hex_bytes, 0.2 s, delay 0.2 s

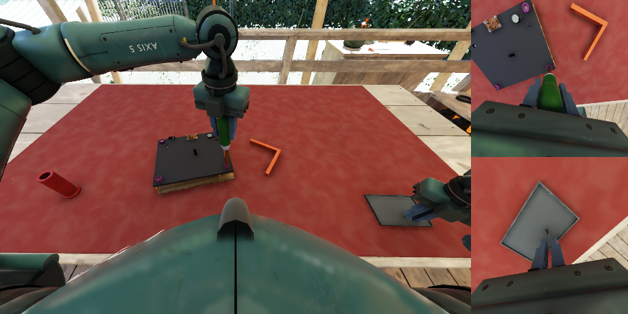R 497 441 157, 0 100 0, 77 0 -64, 8. L -29 274 313, 1 100 0, 93 -1 -36, 34. Base. Head 0 50. Camera 476, 0 77 64, 100 0 0

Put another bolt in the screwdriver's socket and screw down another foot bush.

800800800800800800EB0800800800800800800FDC800800800800800
